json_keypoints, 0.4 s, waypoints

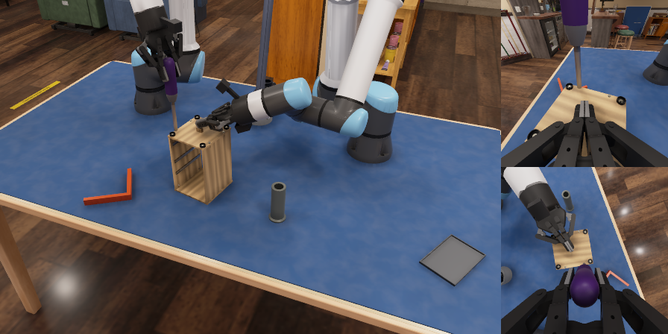R 459 -76 375, 13 33 -93, 94 -34 1, 31. L 435 3 225, 16 -90 -41, -99 -17 0, 0. Camera 1363 506 845, -75 -30 -59, -37 93 0
{"right": {"points": [443.4, -115.5, 487.0, 434.9, -67.1, 374.6, 482.8, -84.6, 375.0]}, "left": {"points": [416.0, 111.0, 274.6, 425.0, 1.6, 225.1, 444.7, 5.1, 225.2]}}

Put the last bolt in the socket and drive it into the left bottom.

{"right": {"points": [443.7, -115.5, 482.0, 439.3, -68.7, 369.7, 478.4, -83.0, 369.9]}, "left": {"points": [416.1, 110.1, 270.6, 425.1, 1.5, 219.3, 444.8, 5.0, 219.3]}}
